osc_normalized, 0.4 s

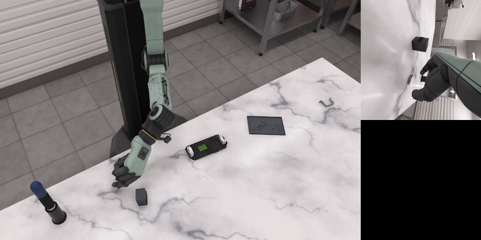R 430 -358 42, -36 -70 -62, 88 -48 2, 36, tips 19 18 149, 20 94 150, 8 52 89, -14 48 79. Camera 1016 -461 996, -55 34 -76, 53 85 0

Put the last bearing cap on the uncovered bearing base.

[0.000, 0.000, 0.000, 0.000, 0.000, 0.000, 0.98, 0.013, 0.164, -0.032, 0.020, -0.157, -0.032, 0.000, 0.000, -0.026, 0.000, 0.000, -0.026]
